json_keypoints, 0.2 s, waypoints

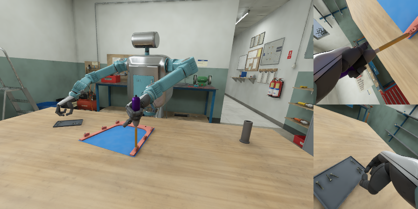R 634 -292 33, 16 24 -96, 85 -52 1, 0, tips 17 37 106, 18 57 108, 6 43 74. L 760 334 163, 71 60 -36, -63 77 4, 0, tips 65 -96 79, 21 -29 74, 5 -27 62. Base. Camera 1187 598 353, -89 -40 -24, -42 91 4
{"right": {"points": [615.0, -321.2, 147.7, 625.7, -286.8, 32.8, 642.8, -297.2, 33.0], "thumb": [17.4, 36.9, 106.1], "index": [18.4, 57.4, 107.6], "middle": [6.2, 42.9, 73.8]}, "left": {"points": [674.8, 261.8, 206.5, 753.8, 341.7, 163.3, 766.5, 326.2, 162.4], "thumb": [65.0, -96.1, 78.8], "index": [21.0, -29.4, 74.3], "middle": [5.1, -27.1, 61.8]}, "base": [0.0, 0.0, 0.000]}

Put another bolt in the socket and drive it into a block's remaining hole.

{"right": {"points": [615.0, -321.3, 147.8, 625.7, -286.9, 32.9, 642.7, -297.3, 33.1], "thumb": [17.3, 36.7, 105.7], "index": [18.2, 57.2, 107.5], "middle": [6.6, 43.2, 73.4]}, "left": {"points": [676.2, 251.9, 202.8, 754.7, 334.1, 163.2, 767.6, 318.4, 161.4], "thumb": [64.6, -95.4, 80.1], "index": [21.5, -30.0, 67.1], "middle": [5.5, -32.3, 57.4]}}
